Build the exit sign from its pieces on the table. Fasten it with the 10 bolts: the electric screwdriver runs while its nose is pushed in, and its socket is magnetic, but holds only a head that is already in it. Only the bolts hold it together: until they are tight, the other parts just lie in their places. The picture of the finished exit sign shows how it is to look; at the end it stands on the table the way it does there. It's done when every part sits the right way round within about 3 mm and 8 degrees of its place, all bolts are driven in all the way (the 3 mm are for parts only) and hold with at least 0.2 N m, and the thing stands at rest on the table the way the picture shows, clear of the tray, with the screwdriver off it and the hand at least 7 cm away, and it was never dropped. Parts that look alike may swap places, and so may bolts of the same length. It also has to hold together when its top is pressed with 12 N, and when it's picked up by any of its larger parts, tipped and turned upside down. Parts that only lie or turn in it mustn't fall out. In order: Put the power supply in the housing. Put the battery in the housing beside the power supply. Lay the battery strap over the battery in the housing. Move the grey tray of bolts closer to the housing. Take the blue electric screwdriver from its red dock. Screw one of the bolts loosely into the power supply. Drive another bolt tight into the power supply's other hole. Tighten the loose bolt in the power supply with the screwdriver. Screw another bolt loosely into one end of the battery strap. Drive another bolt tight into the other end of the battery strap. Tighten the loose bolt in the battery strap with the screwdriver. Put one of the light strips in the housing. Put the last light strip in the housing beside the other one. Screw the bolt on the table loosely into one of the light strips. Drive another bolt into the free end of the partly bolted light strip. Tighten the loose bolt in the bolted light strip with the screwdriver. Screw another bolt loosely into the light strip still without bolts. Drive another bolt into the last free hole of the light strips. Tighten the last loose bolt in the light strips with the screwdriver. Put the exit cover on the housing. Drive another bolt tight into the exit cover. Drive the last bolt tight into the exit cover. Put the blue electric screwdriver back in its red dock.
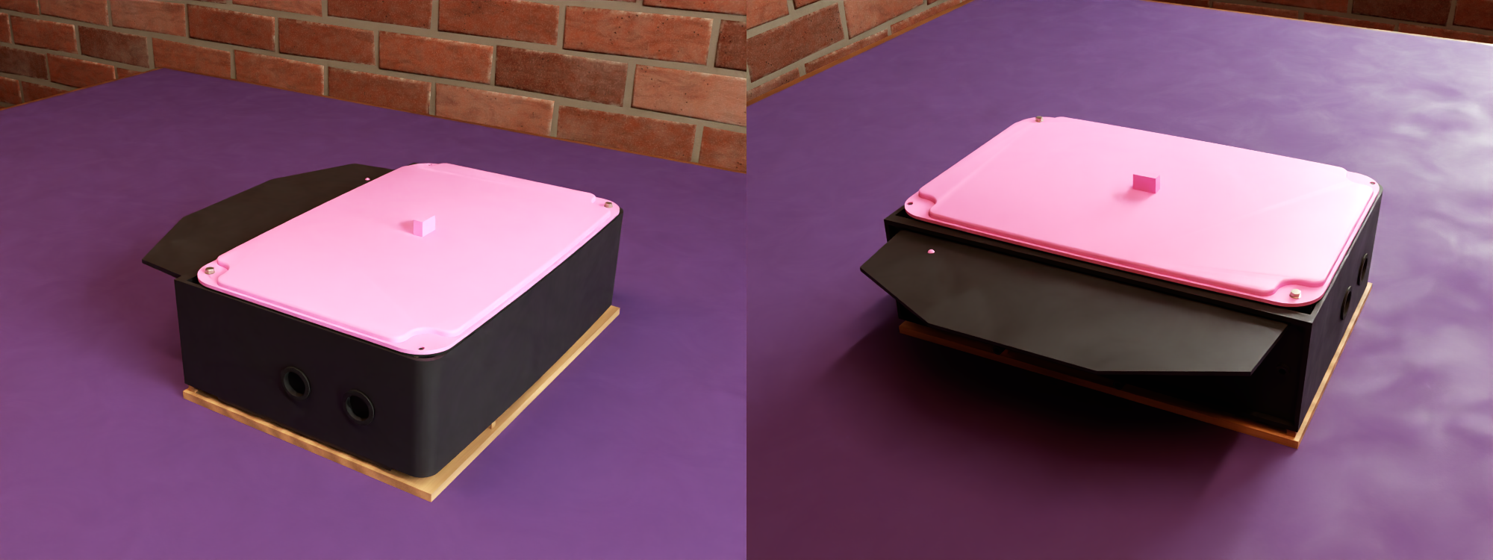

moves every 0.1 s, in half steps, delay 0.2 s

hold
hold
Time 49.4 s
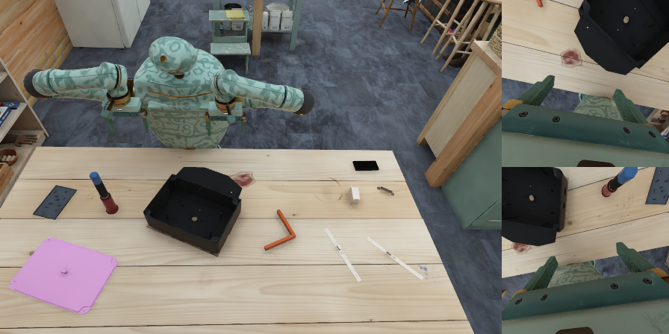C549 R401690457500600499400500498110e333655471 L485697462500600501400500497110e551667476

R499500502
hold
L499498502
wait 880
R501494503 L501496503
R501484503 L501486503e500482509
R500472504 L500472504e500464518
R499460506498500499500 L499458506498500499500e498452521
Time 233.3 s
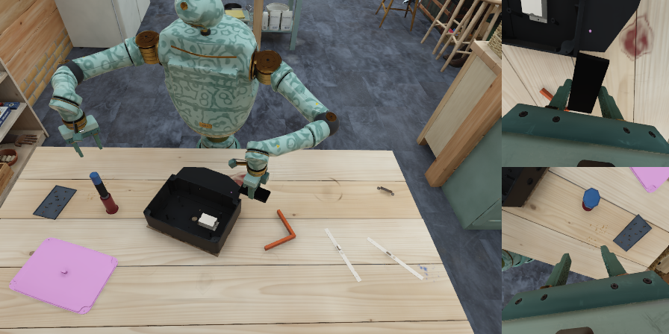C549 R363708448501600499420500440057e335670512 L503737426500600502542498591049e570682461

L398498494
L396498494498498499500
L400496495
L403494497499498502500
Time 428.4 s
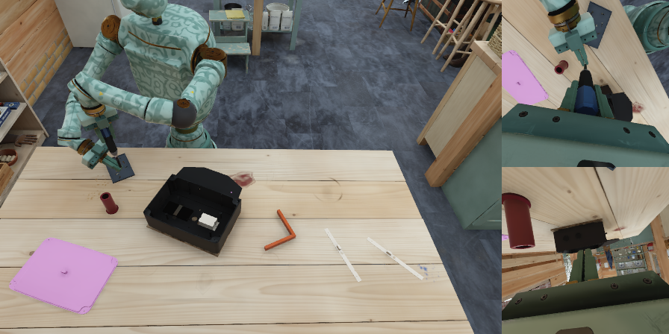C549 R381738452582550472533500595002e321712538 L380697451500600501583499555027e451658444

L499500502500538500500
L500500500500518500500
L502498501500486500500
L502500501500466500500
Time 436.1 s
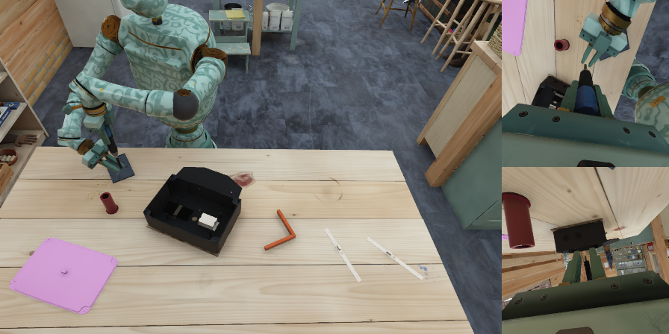C549 R381738452582550472533500594007e321712538 L381698450500600501508499600027e454650444

R499496502 L504480500500498500500
R488492505 L522482491500494500500
R474486512496496503500 L547490481500488500500
R465486521483486512500 L570500470500482500500
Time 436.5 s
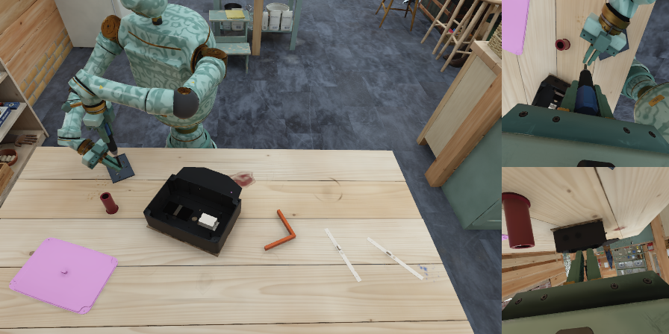C549 R380737452582550472533500594008e320712539 L383695449500600501506499600027e456647444

R464490527465474521500 L585508464500478500500e584512492
R473502531453460528500 L591512460500476500500
R487512531447452532500 L592514458501476498500
R492514530446448533500 L592516458501476498500
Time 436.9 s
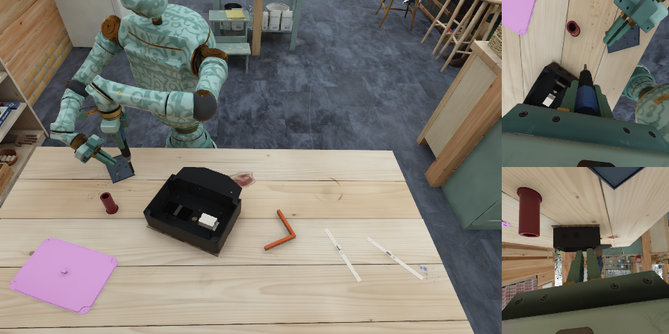C549 R373736458579555475513525596008e315711542 L401697441499600501490499599027e473649443

R492514530446446533500 L594518459500476500500
R492514530447444530500e504508506 L593516461500476500500
R494514530448442528500 L591514460501476498500
R494514530449438526500 L588516461499476497500
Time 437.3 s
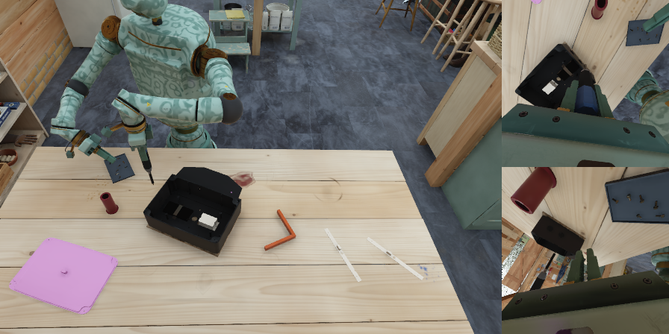C549 R371739465573565481466559573008e315712544 L421701432499600501472499596027e492652445

R489514530452438525500 L590516462498476499500
R489514530455438524500 L592516463500476500500
R489512530455434524500 L593514461500476500500
R489514530455432523500 L589516459498476499500
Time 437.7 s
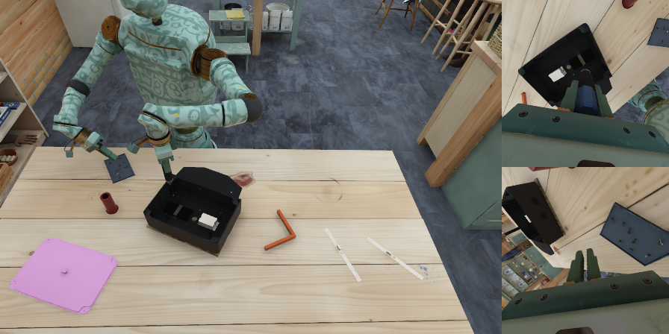C549 R369743472565575489427566516008e315713546 L443705421500600501453499588027e508656451

R491514531459430520500e505508504 L587516460498476499500
R492514530462430519500 L587516460499476497500
R494512530463428517500 L588516461500476500500
R493514532465426516500 L586520462500476500500
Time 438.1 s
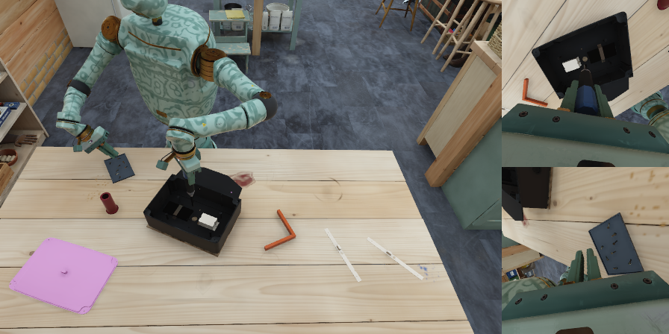C549 R367746478558582496423552463008e315714547 L460709413500600500439500579027e518658458

R491512531466426515500 L578524465498478499500
R489514530468424511500e506508505 L553534475498486499500
R490514529471424510500 L521538488498494499500
R490514529473422509500 L505524498
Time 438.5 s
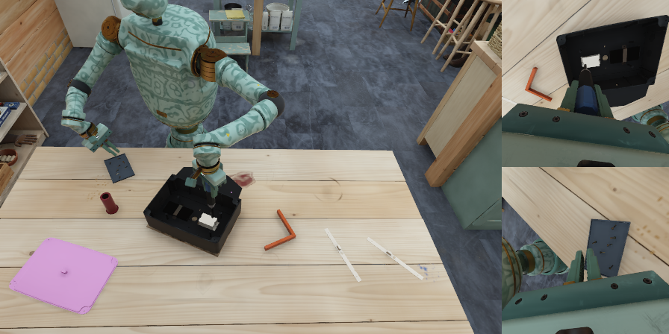C549 R364750485547588505461526412008e315715548 L477717405500600500427500569027e523661462

R489512530475420510500e505504503 L499506502
R489512530477420506500
R490516529480422504500
R491532527485428504500
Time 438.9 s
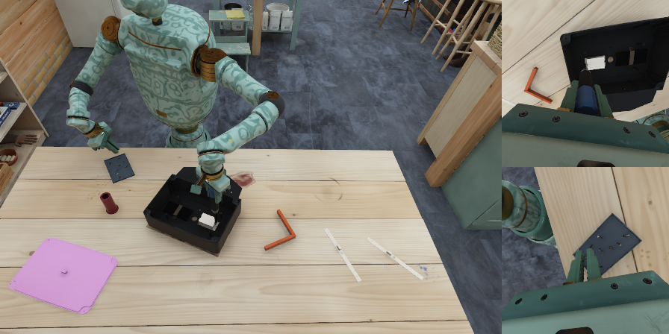C549 R362752490537592513511509401008e317716549 L477719405500600499427501569027e523661462

R493548523487438503500e526528515
R495546515492462503500
R497534505496486500500
R499518502
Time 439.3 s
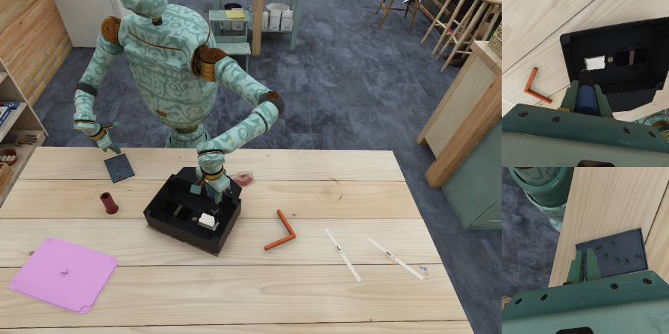C549 R361761495528594519553501415008e321720552 L477719405500600499427500569027e523661462

hold
hold
hold
hold
hold
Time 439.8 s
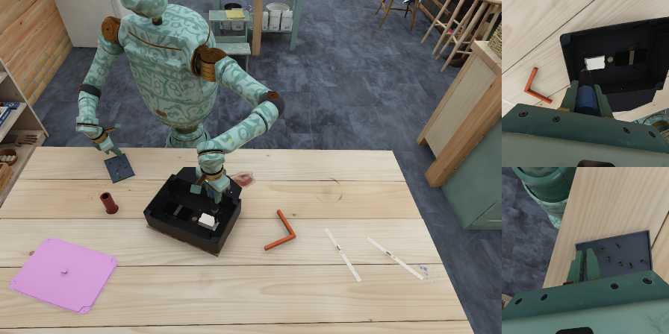C549 R361763495528594518554500416008e322722553 L477719405500600499427500569027e523661462

hold
hold
hold
hold
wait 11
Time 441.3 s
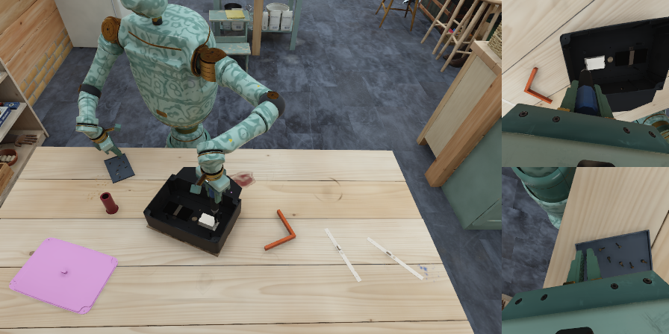C549 R361763495528594518554500416008e322722553 L477719405500600499427500569027e523661462

hold
hold
hold
hold
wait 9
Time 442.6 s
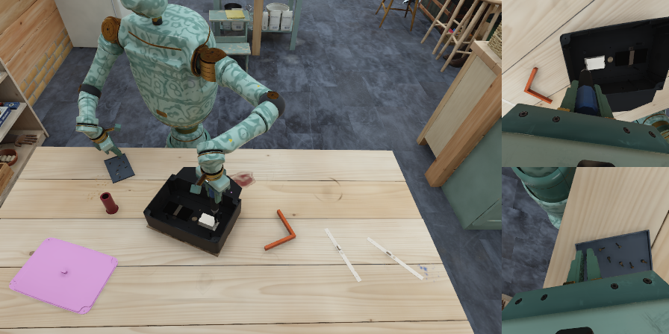C549 R361763495528594518554500416008e322722553 L477719405500600499427500569027e523661462

hold
hold
hold
hold
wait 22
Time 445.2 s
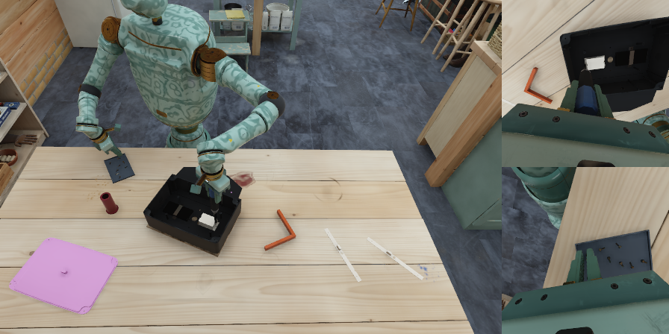C549 R361763495528594518554500416008e322722553 L477719405500600499427500569027e523661462

hold
hold
hold
hold
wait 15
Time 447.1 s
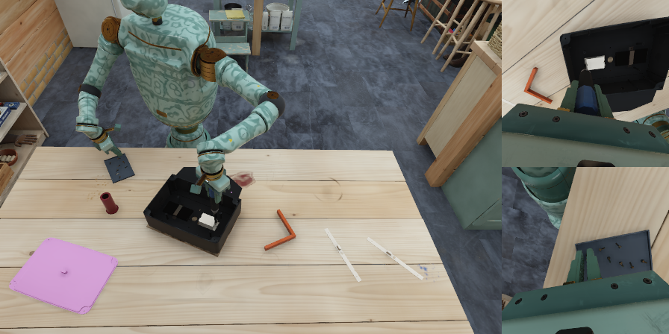C549 R361763495528594518554500416008e322722553 L477719405500600499427500569027e523661462

hold
hold
hold
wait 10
L500502500
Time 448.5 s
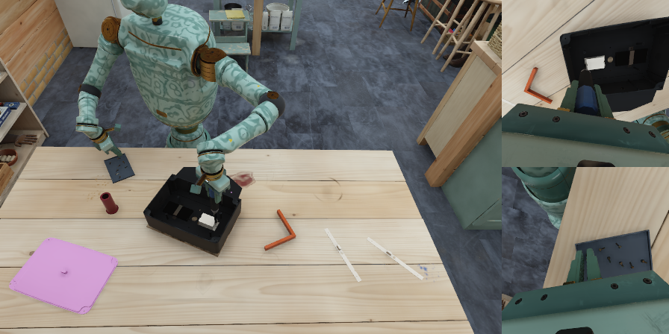C549 R361763495528594518554500416008e322722553 L477719405500600499427500569027e523661462

L501512503
L500520504
L500522504
L498518504
L498510504
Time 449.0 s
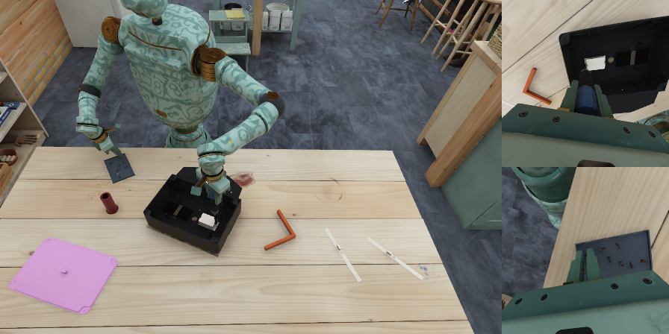C549 R361763495528594518554500416008e322722553 L477723405500600499427501569027e523662462

L499506502
L500504500
hold
hold
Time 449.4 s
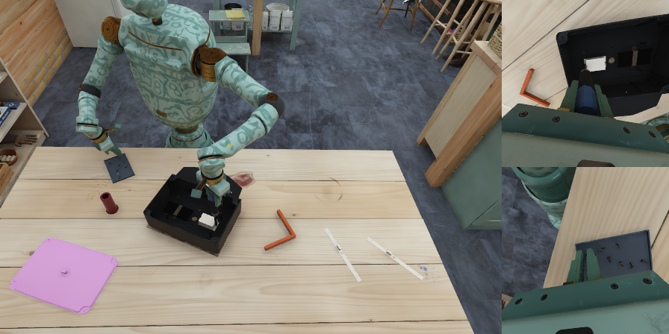C549 R361763495528594518554500416008e322722553 L477726405500600499427500569027e523663462

hold
hold
hold
hold
hold
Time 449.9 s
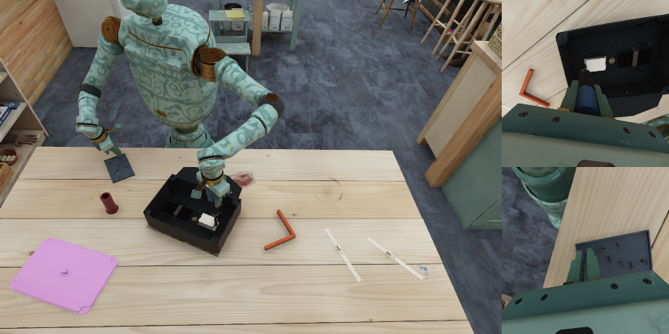C549 R361763495528594518554500416008e322722553 L477726405500600499427501569027e523663462

hold
hold
hold
hold
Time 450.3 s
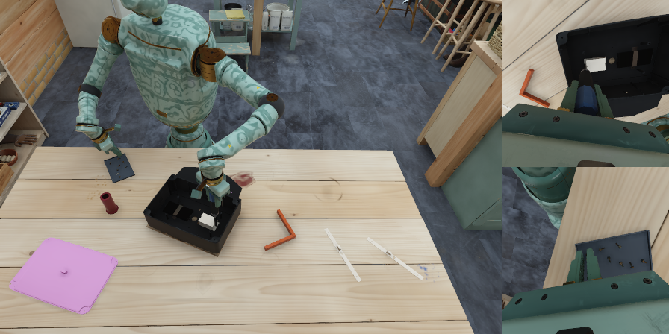C549 R361763495528594518554500416008e322722553 L477726405500600499427501569027e523663462

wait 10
L501498503
L501502503
L501504503
L502504501
L501502503
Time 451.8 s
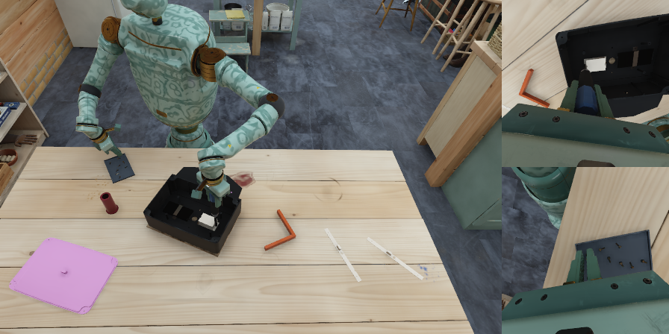C549 R361763495528594518554500416008e322722553 L477727405500600499427500569027e523663462

hold
L500500504
L500500504
L500498504
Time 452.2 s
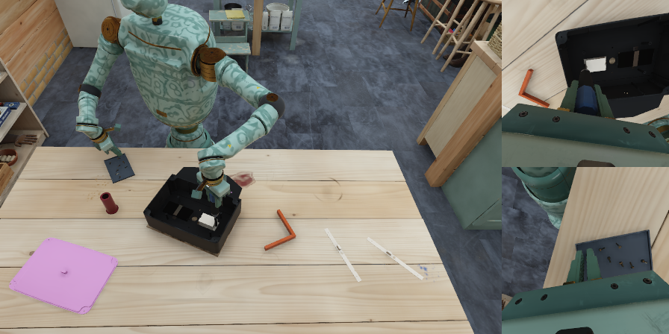C549 R361763495528594518554500416008e322722553 L477727406500600499427501569027e523663463

L500498504503500499500
hold
hold
hold
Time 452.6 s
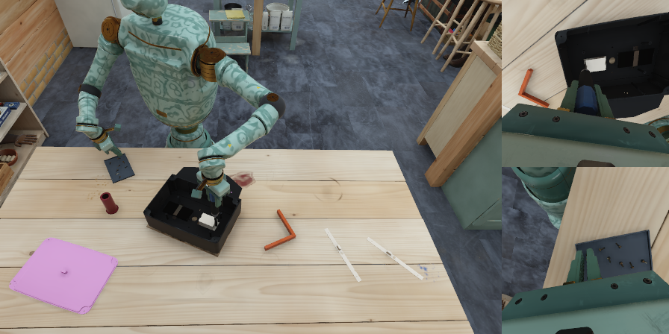C549 R361763495528594518554500416008e322722553 L477727406500600499427501569027e523663463

hold
hold
hold
hold
hold
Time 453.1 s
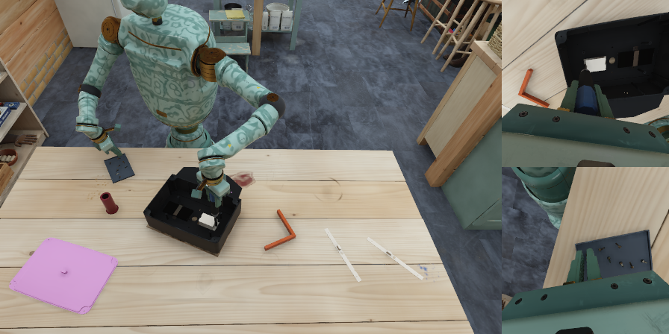C549 R361763495528594518554500416008e322722553 L477727406500600499427501569027e523663463

hold
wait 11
L501502503
L502504501
L502508501
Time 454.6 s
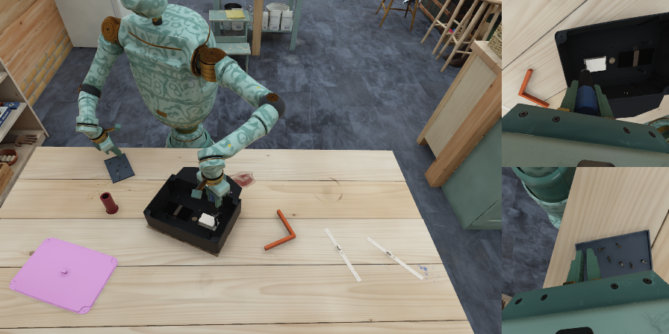C549 R361763495528594518554500416008e322722553 L477727406500600499427501569027e523663463

L502510501
L502510501
hold
hold
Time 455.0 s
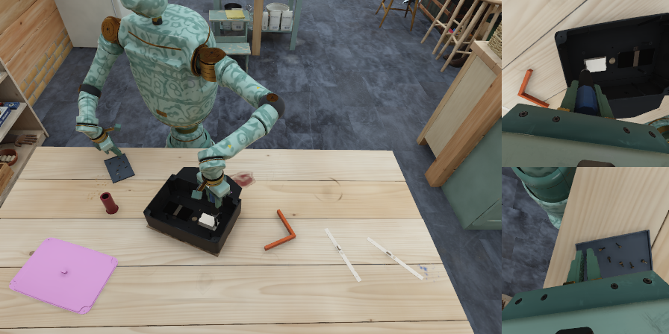C549 R361763495528594518554500416008e322722553 L477728406500600499427501569027e523664462

L501508503
hold
hold
hold
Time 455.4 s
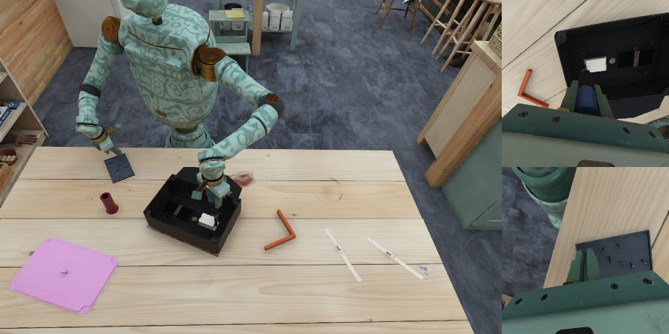C549 R361763495528594518554500416008e322722553 L477728406500600499427501569027e523664462

hold
hold
hold
hold
